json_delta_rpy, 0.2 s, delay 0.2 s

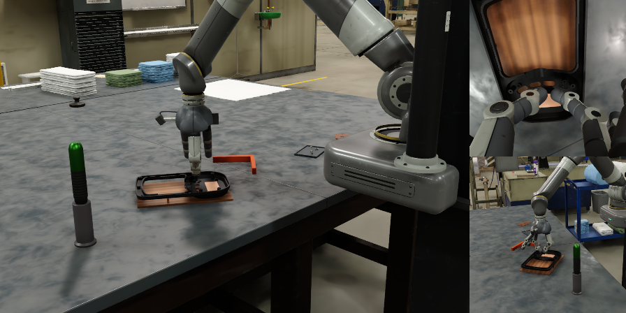R 594 143 67, -2 1 -100, 73 -68 -2, 4, tips 0 -13 175, 30 116 164, 0 15 178, -30 116 164. Base. Camera -512 1049 542, 69 -66 -30, -69 -72 -1

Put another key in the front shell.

{"arm": {"position": {"x": 0.1, "y": 0.6, "z": -0.2}, "rotation": {"roll": 0.4, "pitch": -0.3, "yaw": 0.2}, "grip": 0.01}}
